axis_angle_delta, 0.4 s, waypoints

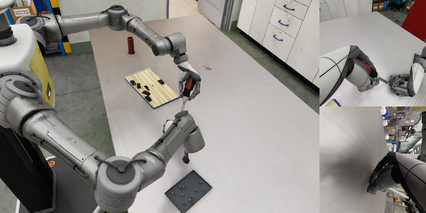R 615 -204 10, 52 53 -67, -71 71 0, 0, tips 19 44 122, 21 56 123, 7 48 69, -11 46 61. L 674 -133 139, -43 -46 -78, -89 36 28, 19, tips 16 -32 133, 20 -68 135, 5 -66 133, -11 -46 60. Base. Camera 327 -848 794, 22 70 -67, 95 -30 0

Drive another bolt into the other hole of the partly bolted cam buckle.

right position: 0.0 0.0 0.0; thumb: -0.2 0.5 -0.2; index: 0.0 -0.4 -0.2; ring: 0.0 0.0 0.0
left position: -0.5 -0.8 -1.5; rotation: 0.69 -0.69 0.21 0.1; gripper: 0.5; thumb: -0.4 -4.3 -2.2; index: 0.2 2.7 -1.1; middle: 0.1 1.7 -0.9; ring: 0.0 0.1 0.0
